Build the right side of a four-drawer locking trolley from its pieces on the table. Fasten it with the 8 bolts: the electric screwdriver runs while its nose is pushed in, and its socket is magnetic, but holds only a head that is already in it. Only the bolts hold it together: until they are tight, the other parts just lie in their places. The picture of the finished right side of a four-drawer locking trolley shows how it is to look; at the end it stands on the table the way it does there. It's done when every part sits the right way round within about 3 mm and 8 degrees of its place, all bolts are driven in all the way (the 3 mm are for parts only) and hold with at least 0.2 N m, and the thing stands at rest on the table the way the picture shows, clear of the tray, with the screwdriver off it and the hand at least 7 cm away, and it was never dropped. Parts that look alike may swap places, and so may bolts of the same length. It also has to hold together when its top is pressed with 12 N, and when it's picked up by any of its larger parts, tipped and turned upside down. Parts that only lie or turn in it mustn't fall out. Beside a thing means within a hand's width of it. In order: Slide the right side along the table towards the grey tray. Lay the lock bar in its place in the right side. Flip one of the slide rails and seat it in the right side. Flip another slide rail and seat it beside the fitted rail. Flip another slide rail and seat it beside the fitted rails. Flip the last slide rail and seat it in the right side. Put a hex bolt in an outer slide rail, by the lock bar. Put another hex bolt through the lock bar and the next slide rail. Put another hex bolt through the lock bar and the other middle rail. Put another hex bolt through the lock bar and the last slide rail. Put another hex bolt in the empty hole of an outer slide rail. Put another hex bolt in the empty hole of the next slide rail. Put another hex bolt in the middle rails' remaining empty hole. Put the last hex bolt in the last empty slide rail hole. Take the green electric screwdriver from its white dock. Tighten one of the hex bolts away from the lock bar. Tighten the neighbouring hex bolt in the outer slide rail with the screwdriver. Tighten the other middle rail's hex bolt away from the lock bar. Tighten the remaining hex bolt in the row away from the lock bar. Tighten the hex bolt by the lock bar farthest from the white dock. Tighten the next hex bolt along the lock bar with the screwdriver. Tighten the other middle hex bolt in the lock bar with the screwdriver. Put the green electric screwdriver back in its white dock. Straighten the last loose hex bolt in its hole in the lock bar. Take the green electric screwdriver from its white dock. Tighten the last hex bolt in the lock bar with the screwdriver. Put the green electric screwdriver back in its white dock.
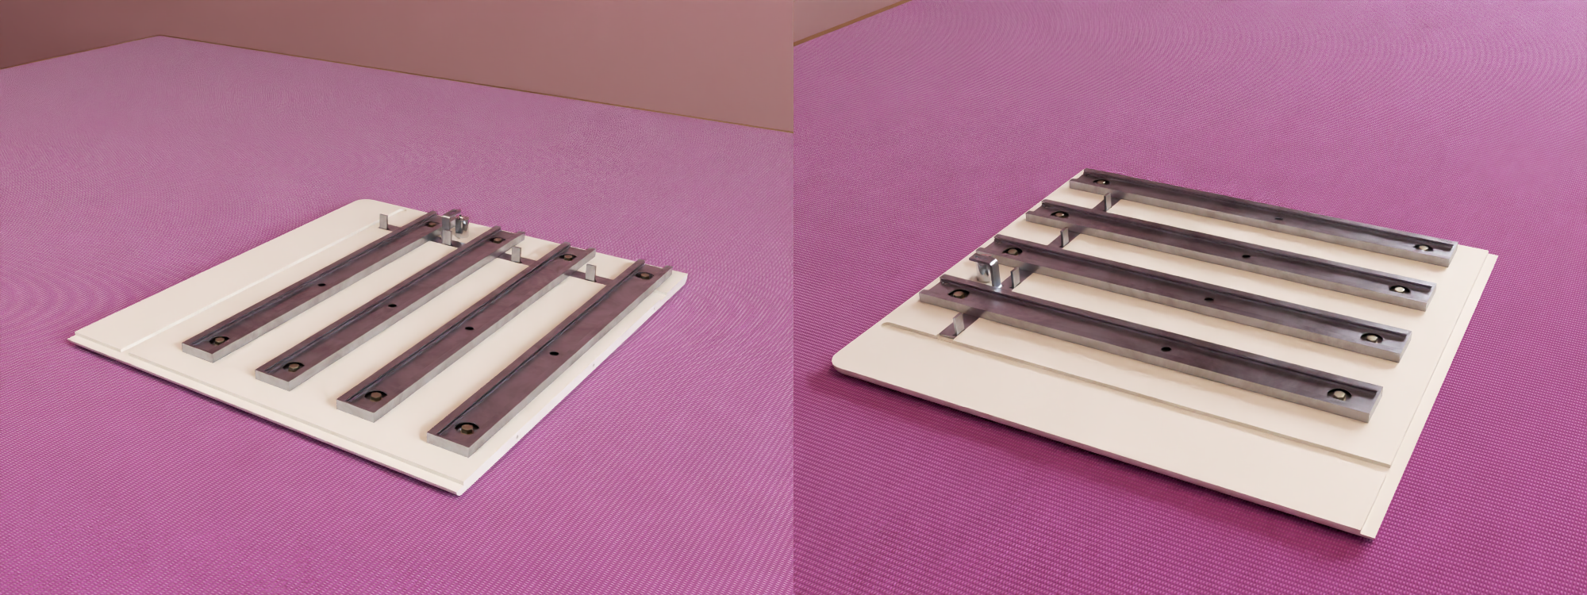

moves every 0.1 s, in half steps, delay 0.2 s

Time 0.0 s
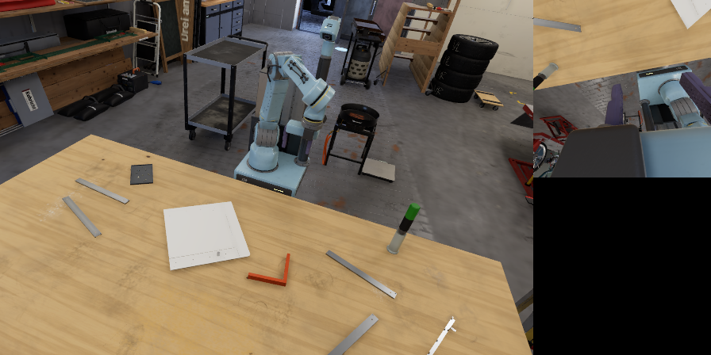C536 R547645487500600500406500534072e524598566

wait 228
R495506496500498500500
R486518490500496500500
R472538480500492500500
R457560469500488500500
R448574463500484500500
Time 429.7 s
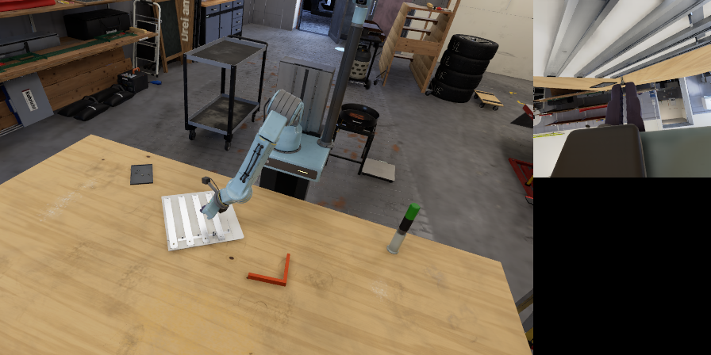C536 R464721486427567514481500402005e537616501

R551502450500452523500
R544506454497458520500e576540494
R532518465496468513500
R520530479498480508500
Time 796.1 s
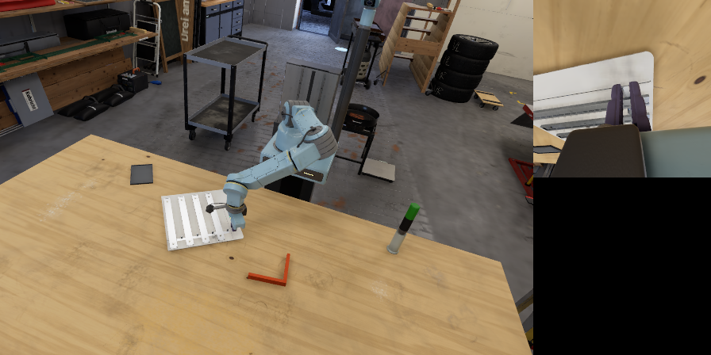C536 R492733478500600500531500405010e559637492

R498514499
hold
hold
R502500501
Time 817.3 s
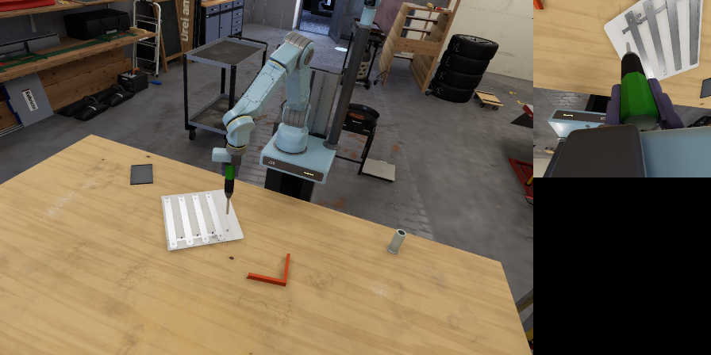C536 R483672481500600500401500490032e528576534

R468536504
R491530502
R502516501
hold
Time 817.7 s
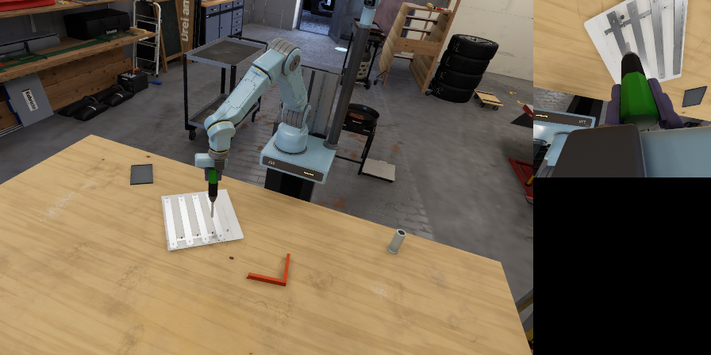C536 R475679482500600500402500483032e521581531

R500498500500498500500
hold
hold
hold
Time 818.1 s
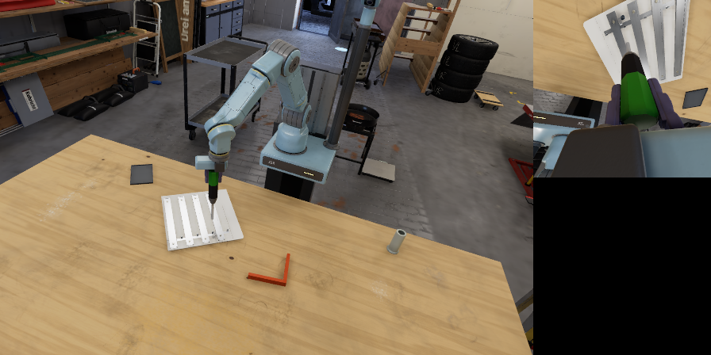C536 R475680482500600500402500482032e520581530

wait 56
R509498490
R519500476
R532506459499500502500
R542512447
R538516454
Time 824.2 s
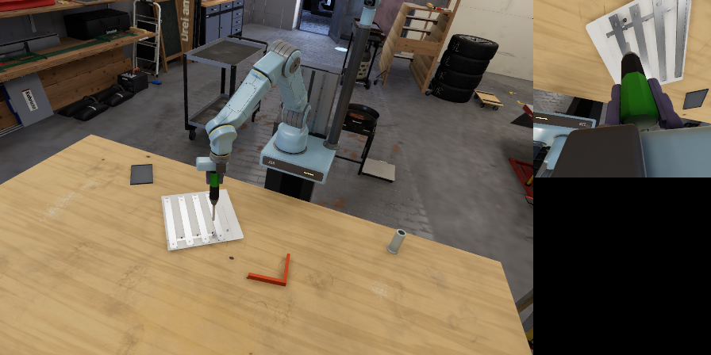C536 R477681480500600500402500482032e521582529

R523518471
R510520488
R503524497
R502518501
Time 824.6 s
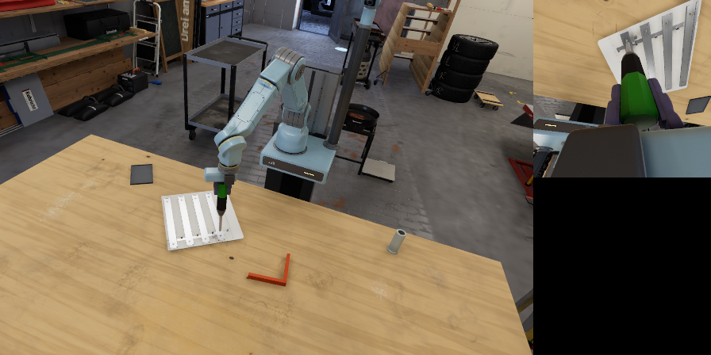C536 R484685470500600500402500482032e525586523

hold
R500498500
hold
hold
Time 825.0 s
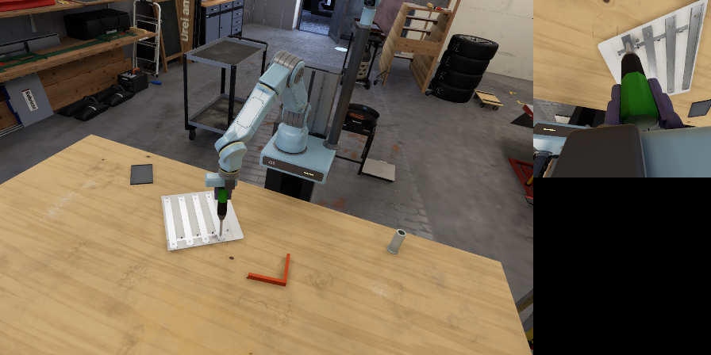C536 R485688470500600500402500482032e524587522

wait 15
R499502502
R500504500
R500504500
R502506501
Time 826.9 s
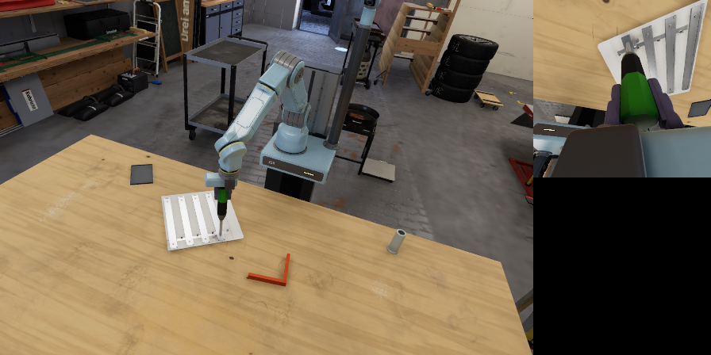C536 R485689470500600500402500482032e524588522

R501508502
R502510501
R500510500
R500512500
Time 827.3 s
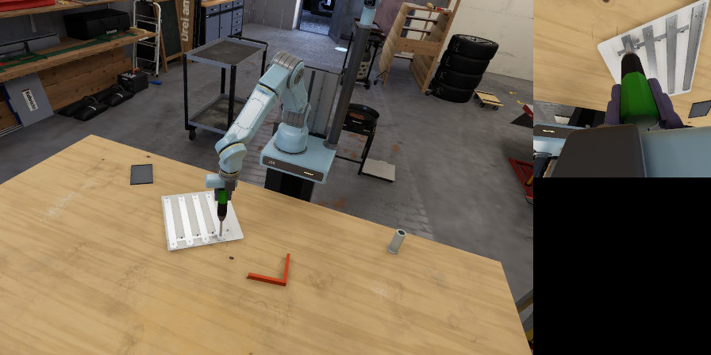C536 R485690470499600500402499482032e524588521

R501512498
R500508500
hold
R499506502
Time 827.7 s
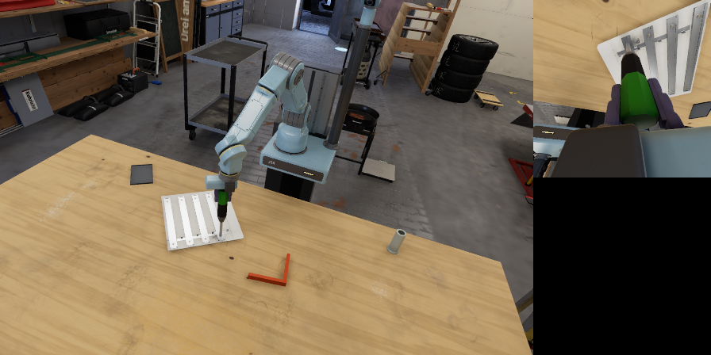C536 R485691470499600500402499482032e524589521

hold
R499508502
R498508501
hold
